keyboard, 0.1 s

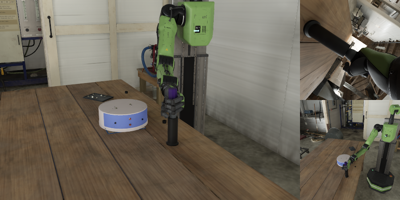R 43 358 980, -60 11 -79, 80 8 -59, 0, tips 35 57 109, 19 35 79, 5 36 73, -9 32 68. Base. Camera 508, 0 31 95, 100 1 0

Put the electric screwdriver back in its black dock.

> z59 thumb -5 -17 0 index 0 26 5 middle 0 24 12 ring -2 29 19
